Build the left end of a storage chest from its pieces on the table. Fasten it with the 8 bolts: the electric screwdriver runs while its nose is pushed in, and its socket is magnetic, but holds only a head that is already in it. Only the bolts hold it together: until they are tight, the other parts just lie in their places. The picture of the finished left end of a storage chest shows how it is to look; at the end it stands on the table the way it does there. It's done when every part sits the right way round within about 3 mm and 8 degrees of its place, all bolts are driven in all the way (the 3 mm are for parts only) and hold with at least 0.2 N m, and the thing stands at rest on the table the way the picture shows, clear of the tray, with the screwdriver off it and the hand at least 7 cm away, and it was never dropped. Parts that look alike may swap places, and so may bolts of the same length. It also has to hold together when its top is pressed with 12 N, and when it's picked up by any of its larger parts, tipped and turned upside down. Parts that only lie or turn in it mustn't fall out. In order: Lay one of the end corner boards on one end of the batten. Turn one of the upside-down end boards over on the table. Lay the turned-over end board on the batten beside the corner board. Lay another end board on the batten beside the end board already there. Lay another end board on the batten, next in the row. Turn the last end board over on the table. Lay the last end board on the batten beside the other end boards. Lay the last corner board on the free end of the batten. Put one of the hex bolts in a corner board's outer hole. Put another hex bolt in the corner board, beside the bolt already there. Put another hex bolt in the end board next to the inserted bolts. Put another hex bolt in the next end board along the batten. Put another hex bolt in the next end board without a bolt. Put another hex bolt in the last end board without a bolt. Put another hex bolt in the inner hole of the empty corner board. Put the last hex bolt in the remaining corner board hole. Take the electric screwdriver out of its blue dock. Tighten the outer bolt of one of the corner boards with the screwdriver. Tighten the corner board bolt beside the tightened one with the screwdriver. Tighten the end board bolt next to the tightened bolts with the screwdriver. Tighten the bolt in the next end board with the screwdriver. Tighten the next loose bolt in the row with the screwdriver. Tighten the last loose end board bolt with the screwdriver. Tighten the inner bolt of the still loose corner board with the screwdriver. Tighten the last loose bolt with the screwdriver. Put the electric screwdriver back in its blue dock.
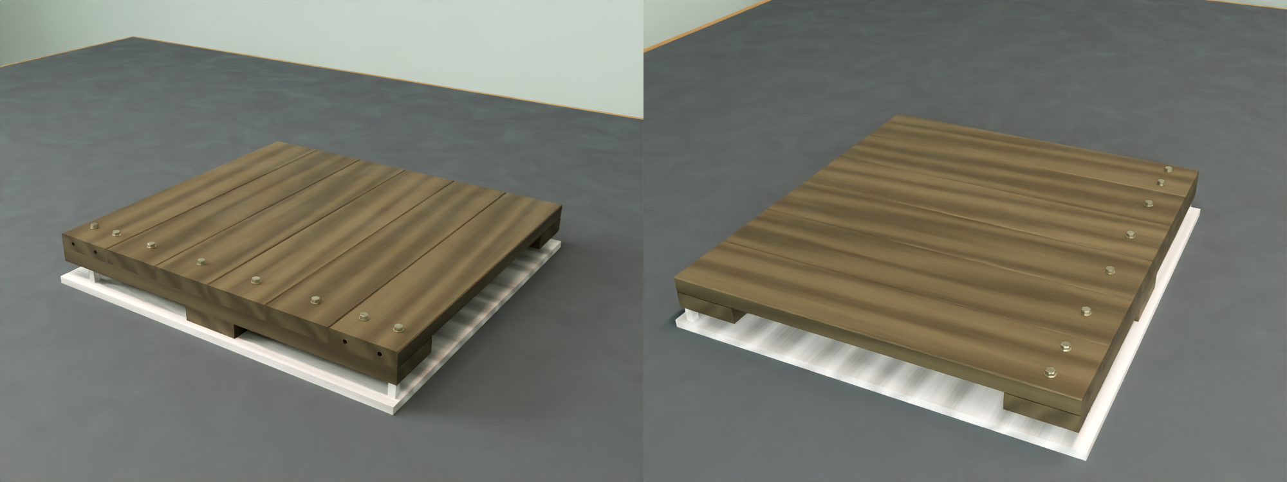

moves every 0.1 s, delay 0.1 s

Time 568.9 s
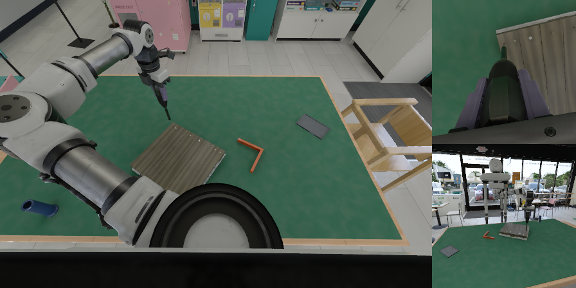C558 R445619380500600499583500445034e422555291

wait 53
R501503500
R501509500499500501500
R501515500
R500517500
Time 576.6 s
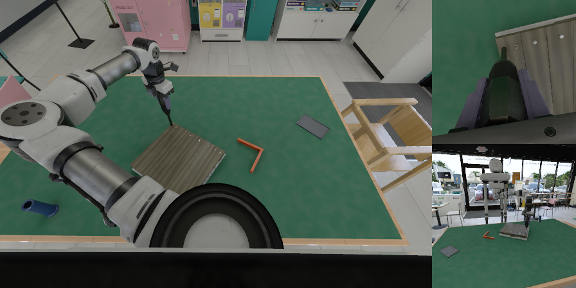C558 R445631380499600499583500445034e422561293

hold
R500506499
hold
hold
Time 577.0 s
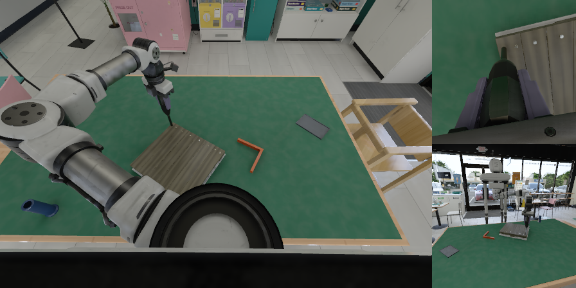C558 R445631380499600499583500445034e422561293

R500505500
hold
R500505500
hold
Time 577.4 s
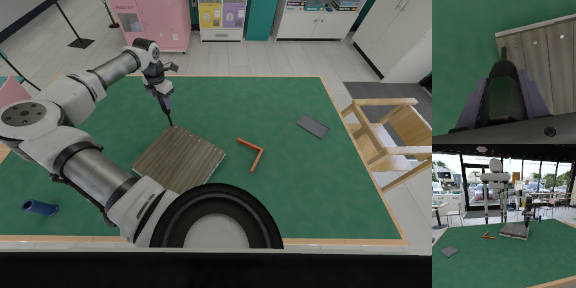C558 R445632380499600499583500445034e422561293

hold
R500506500
hold
hold
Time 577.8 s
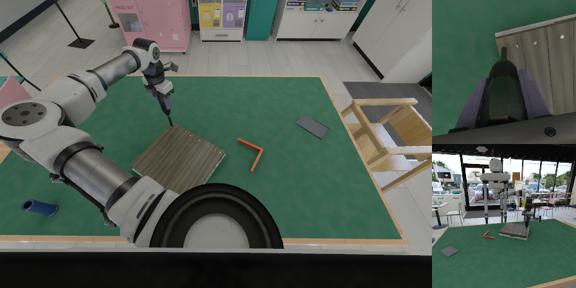C558 R445632380499600499583500445034e422561294

R500505499
hold
hold
R500505500
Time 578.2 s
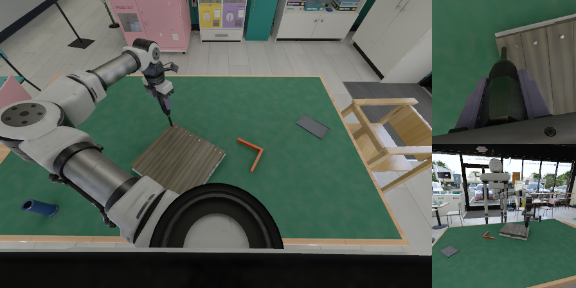C558 R445632380499600499583500445034e422561293

hold
R500506500
hold
hold
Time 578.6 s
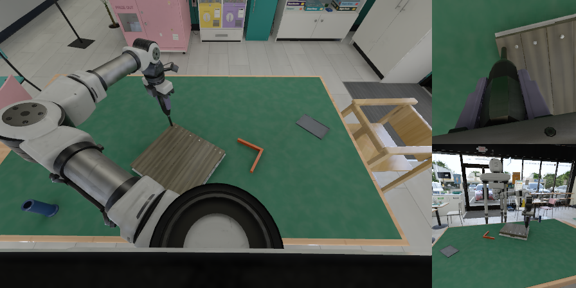C558 R445632380499600499583500445034e422561294

hold
hold
hold
hold
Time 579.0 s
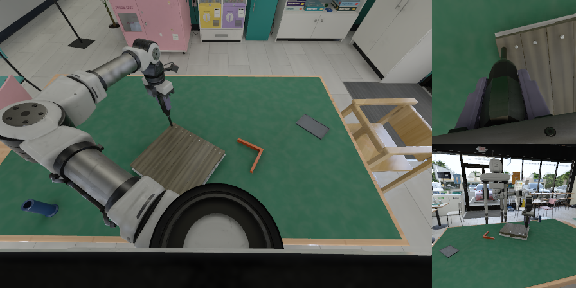C558 R445632380499600499583500445034e422561294

hold
hold
hold
hold
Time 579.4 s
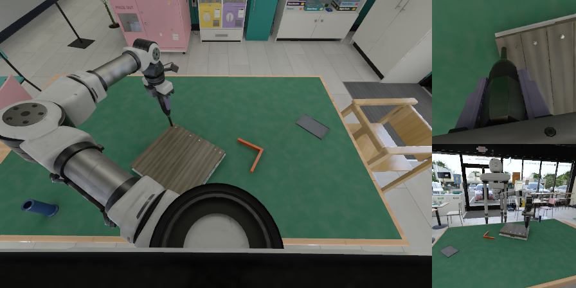C558 R445632380499600499583500445034e422561294

hold
R500506499
hold
hold
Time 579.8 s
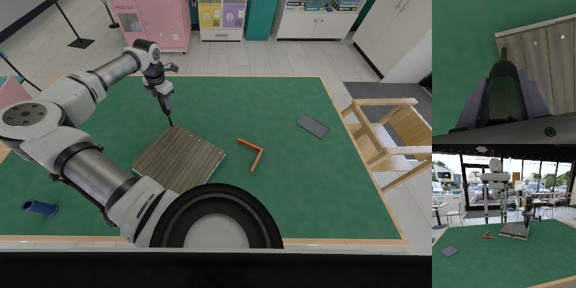C558 R445632380499600499583500445034e422562294

R500505500
hold
R500506500
hold
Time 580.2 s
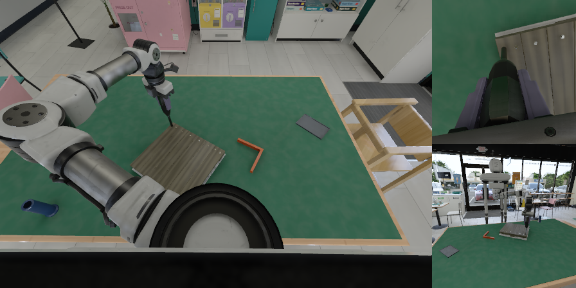C558 R445632380499600499583500445034e422562293

hold
hold
hold
hold
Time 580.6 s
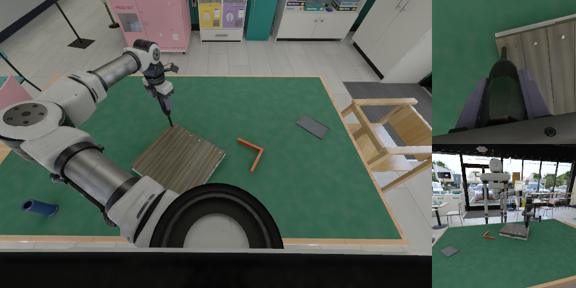C558 R445633380499600499583500445034e422562294

hold
hold
hold
hold
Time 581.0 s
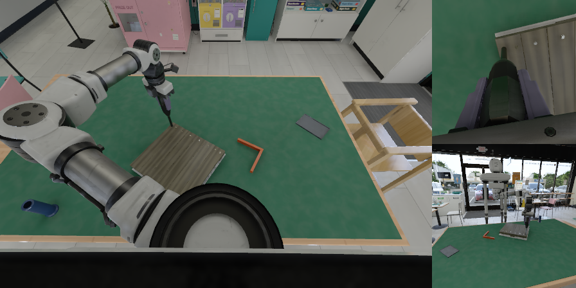C558 R445633380499600499583500445034e422562294

R500506499
hold
hold
hold
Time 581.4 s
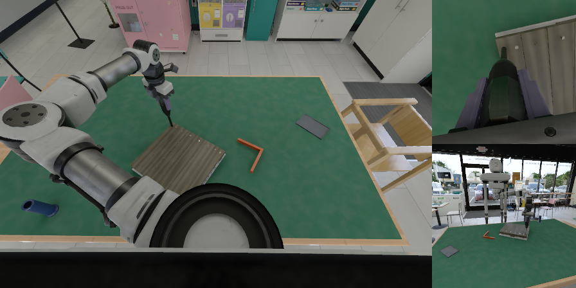C558 R445633380499600499584500446034e422562293

hold
R500505500
hold
R500506500
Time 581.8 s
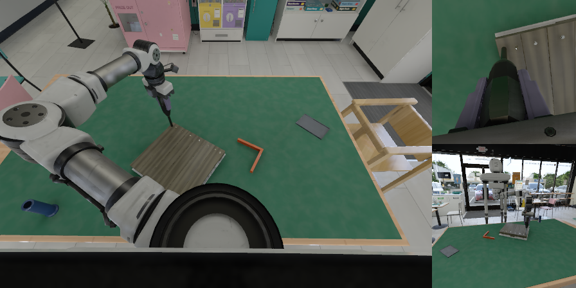C558 R445633380499600499583500445034e422562293

hold
hold
hold
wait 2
R500505500e502490501
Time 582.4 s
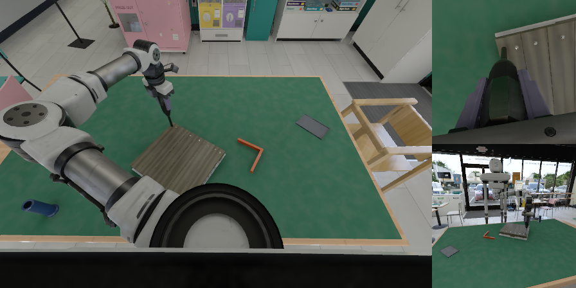C558 R445633380499600499583500445034e422562294

R500502499
R500497499
R502490499
R504484497
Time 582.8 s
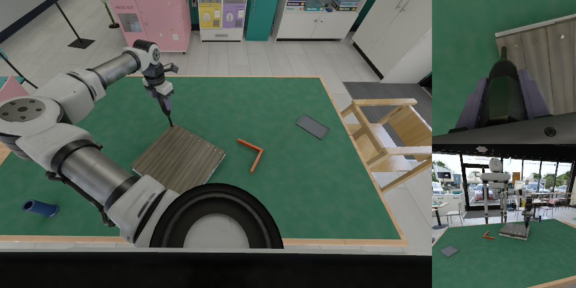C558 R445632380499600499583500445034e422559293

R511485493
R515492490
R513500492
R507503495
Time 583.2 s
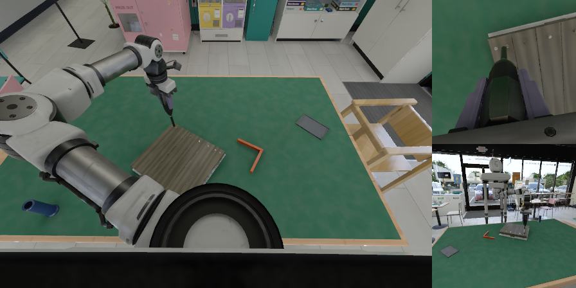C558 R450628377499600499583500445034e422556292

hold
R501500499
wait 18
R500499500
R500501500
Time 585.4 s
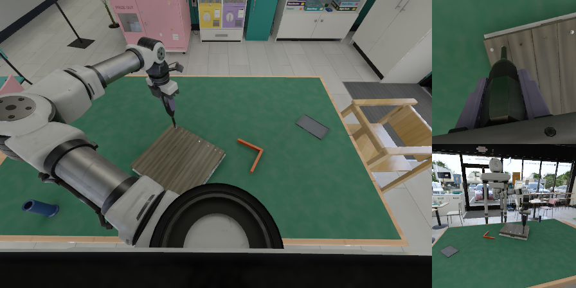C558 R451629376499600498583500445034e422556291

R499504500
R499506500
R500506500
R500507500
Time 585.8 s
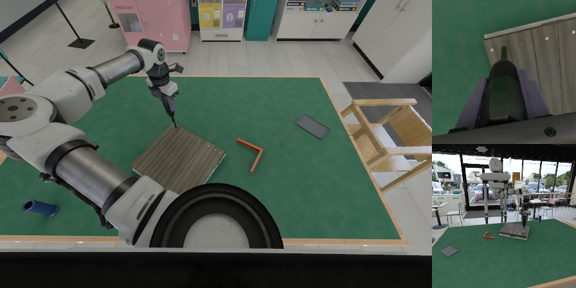C558 R450631376499600499583500445034e422557292

R500505500
hold
R500504500
R500504500
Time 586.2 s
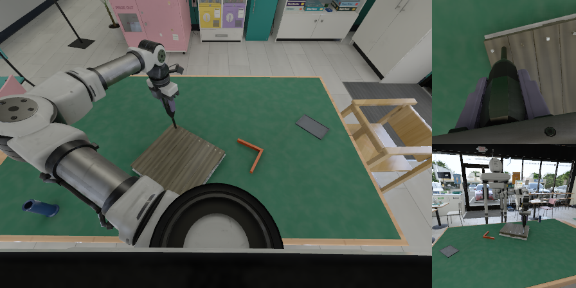C558 R451631376499600499583500445034e422557292

R500505500
R500505499
hold
hold
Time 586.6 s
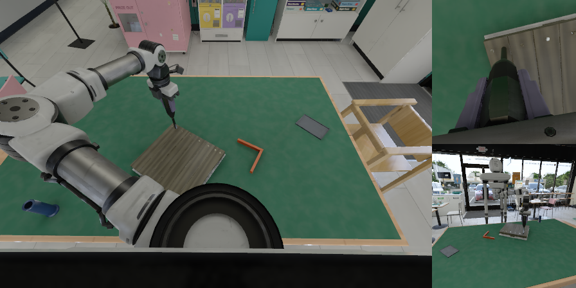C558 R451632376499600499583500445034e422557292

R500505500
hold
hold
R500505499
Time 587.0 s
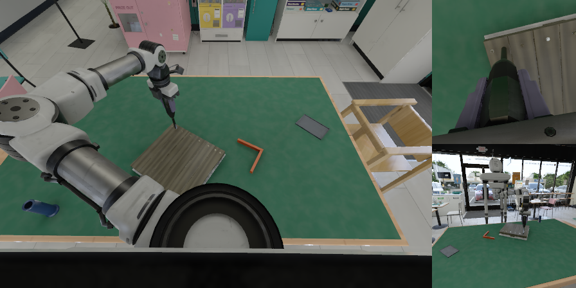C558 R451632376499600499583500445034e422557292

hold
R500506499
hold
hold
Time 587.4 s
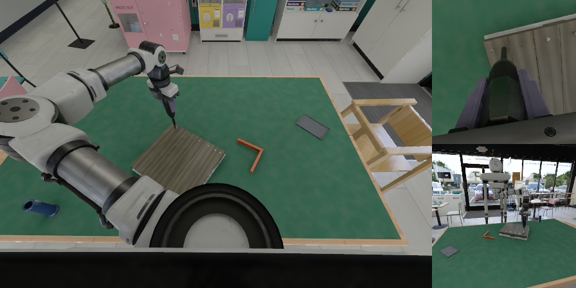C558 R451632376499600499583500445034e422558292

hold
hold
hold
R500506500
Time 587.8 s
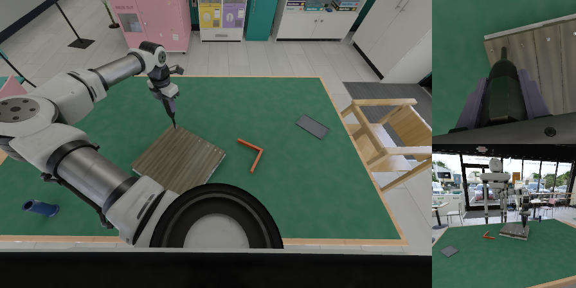C558 R451632376499600499583500445034e422558292

hold
hold
hold
hold
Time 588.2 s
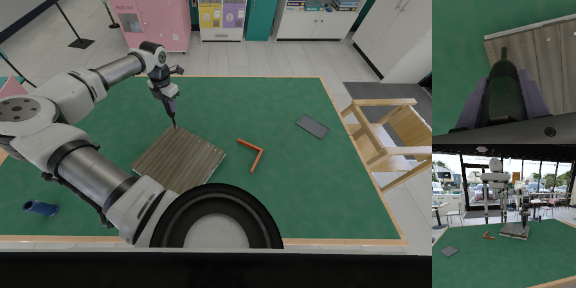C558 R451632377499600499583500445034e422558292

hold
hold
R500506499
hold
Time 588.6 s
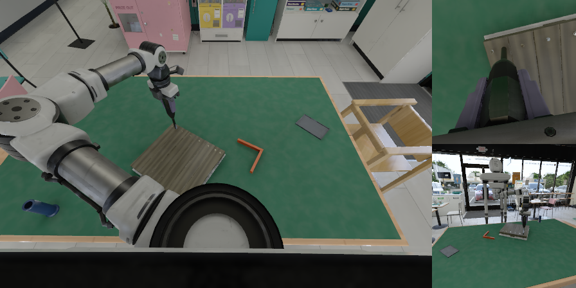C558 R451633377499600499583500445034e422558292

hold
hold
hold
hold
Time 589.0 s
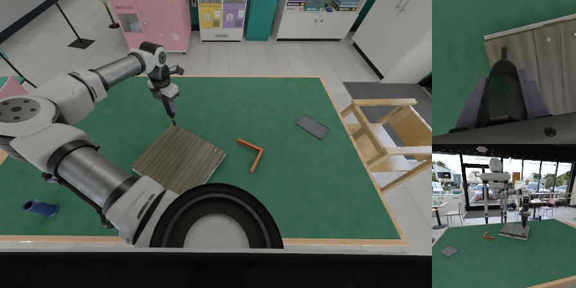C558 R451633376499600499583500445034e422558292

hold
R500506500
hold
hold
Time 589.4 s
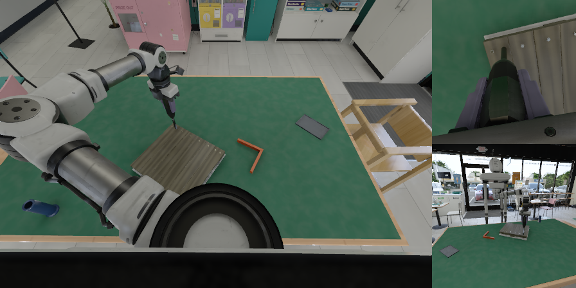C558 R451633377499600499583500445034e422558292

R500506499
hold
hold
hold
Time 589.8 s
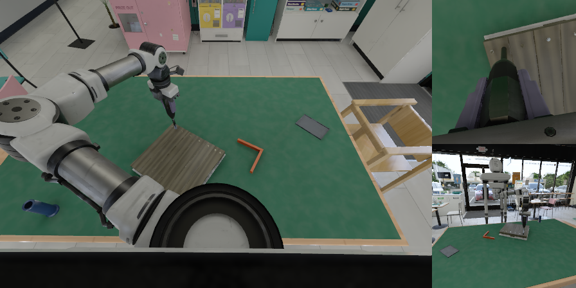C558 R451633376499600499583500445034e422558292

hold
R500506500
hold
R500506499
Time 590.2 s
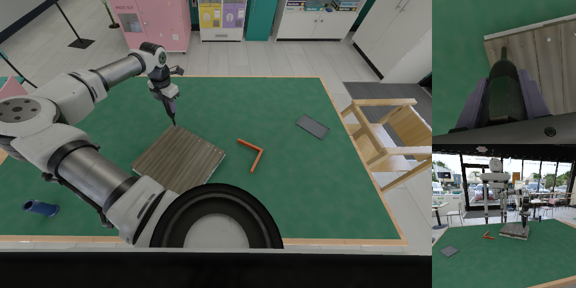C558 R451633377499600499583500445034e422558293

hold
hold
hold
hold
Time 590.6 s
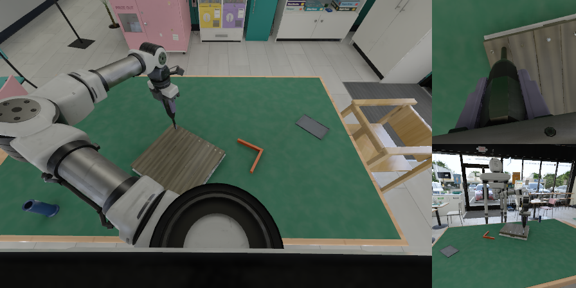C558 R451633376499600499583500445034e422558292

R500506500
hold
hold
R500506499
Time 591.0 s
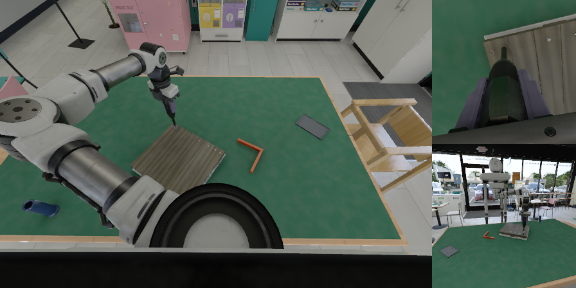C558 R451633377499600499583500445034e422558293

hold
hold
hold
hold
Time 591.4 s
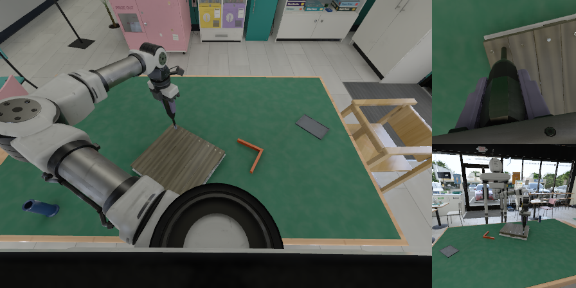C558 R451633376499600499583500445034e422558292

hold
R500506499
hold
hold
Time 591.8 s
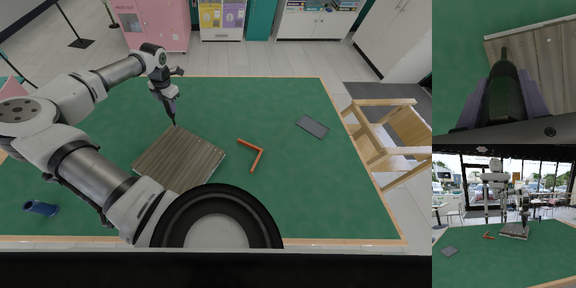C558 R451633376499600499583500445034e422558292

R500506500
hold
hold
hold
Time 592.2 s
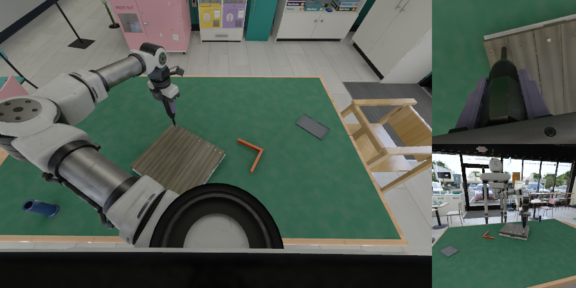C558 R451633377499600499583500445034e422558293

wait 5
Re502495500
R500504499
R500498500
R501492499
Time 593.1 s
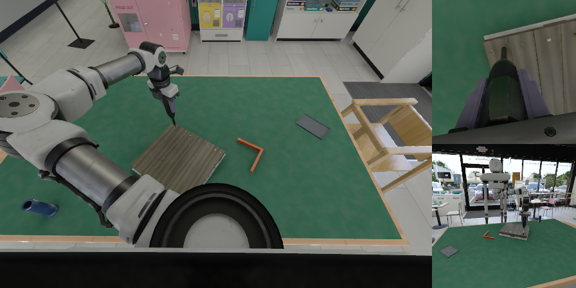C558 R451632376499600499583500445034e423556293

R505487496
R511484492
R519489488
R519498488
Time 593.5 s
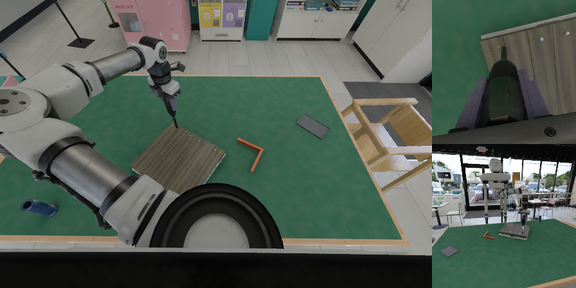C558 R453628374499600499583500445034e423553291

R514503491
R506502495
R502501497
hold
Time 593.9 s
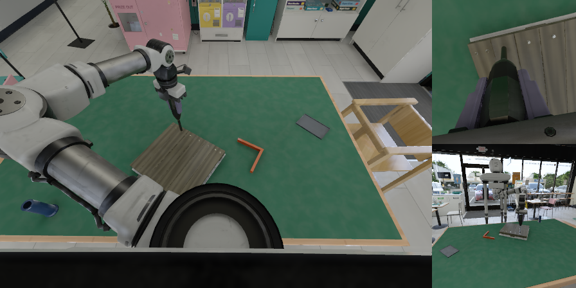C558 R458629371499600499583500445034e423551290

hold
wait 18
R500500500
R500502500
R500505500
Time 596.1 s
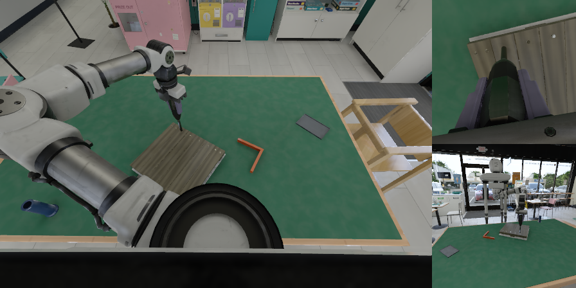C558 R458629371499600498583500445034e423552290

R500506500
R500507499
R500505500
hold
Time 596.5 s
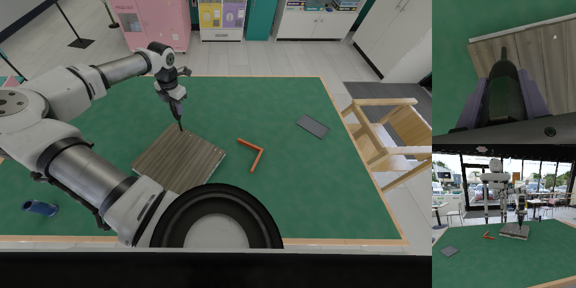C558 R458630371499600499583500445034e423552291

R499504500
R499504499
R499505499
hold
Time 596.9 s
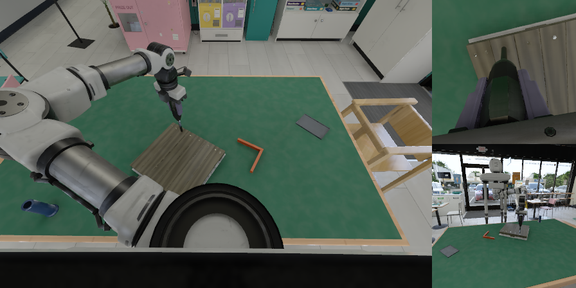C558 R458631371500600499583500445034e422553290

hold
hold
R499505500
hold
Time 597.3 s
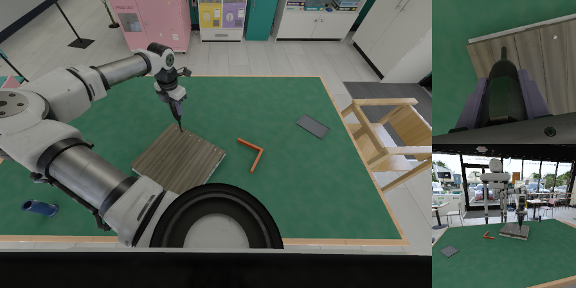C558 R458631371500600499583500445034e422553290

hold
R500505499
hold
hold
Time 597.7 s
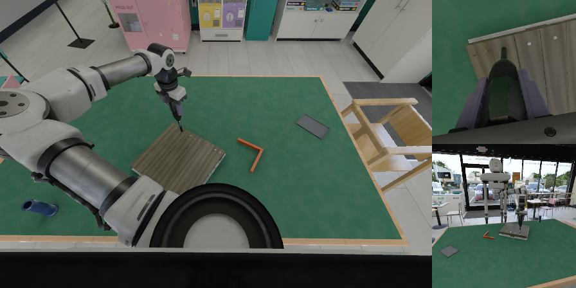C558 R459631371499600499583500445034e422553291

R499505500
hold
R499505500500500500500
hold
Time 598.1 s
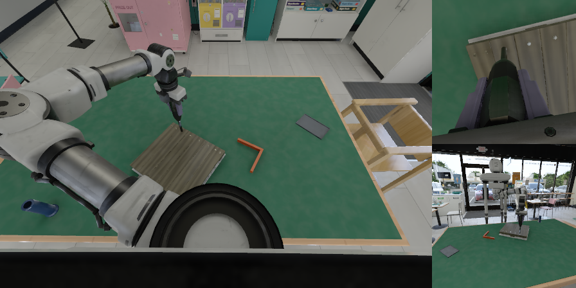C558 R458631371500600499583500445034e422553291

hold
R500505500
hold
hold
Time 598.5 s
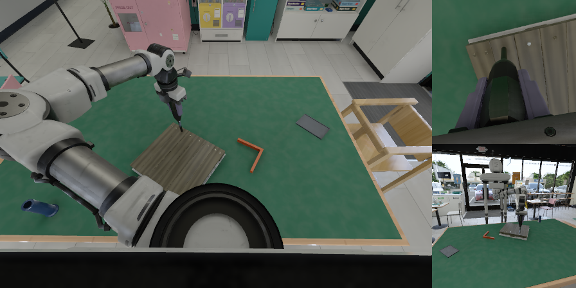C558 R458632371500600499583500445034e422553291

R499506500
hold
hold
R500505500
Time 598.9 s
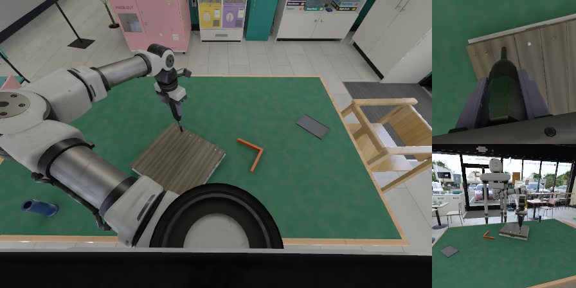C558 R458632371500600499583499445034e422553291

hold
hold
hold
R499505500
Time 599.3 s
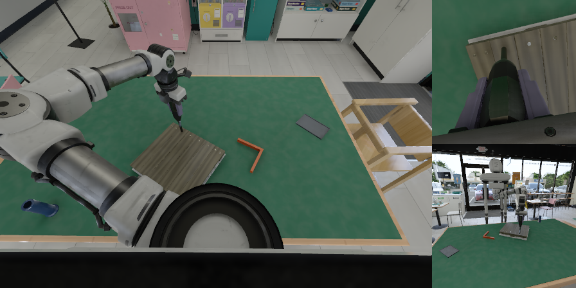C558 R458632371500600499583500445034e422553291

hold
hold
R500506500
hold
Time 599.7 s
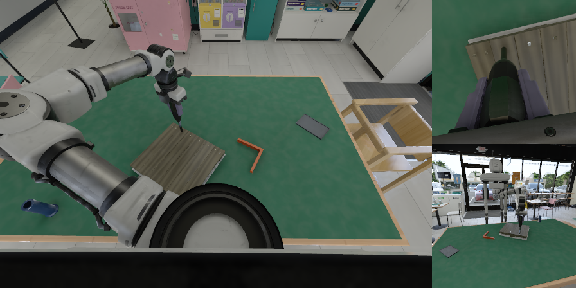C558 R458632371500600499583499445034e422553291

R500505500
hold
hold
hold
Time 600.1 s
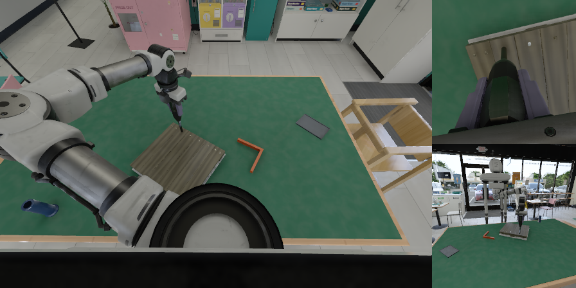C558 R458632371500600499583500445034e422553291

R499505500
hold
R499506500
hold
